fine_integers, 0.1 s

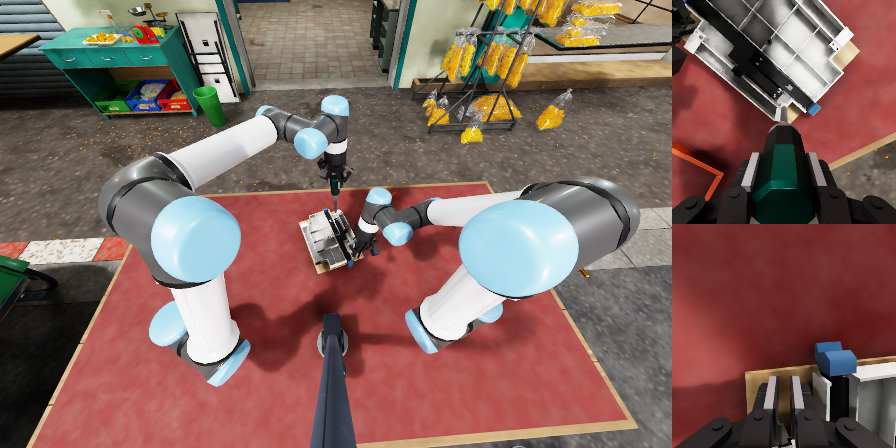R 317 -120 34, -23 20 -95, -28 92 26, 9. L 517 -41 242, -3 1 -100, 50 87 -1, 33. Camera -89 -5 852, 56 -4 -83, -6 -100 0
31673,-12045,3432,4653,-28900,-3471,909,51715,-4082,24202,-8054,-30085,26,3304

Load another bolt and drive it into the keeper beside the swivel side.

31564,-11986,2769,4640,-28845,-3534,977,51669,-4092,24179,-8052,-30093,28,26
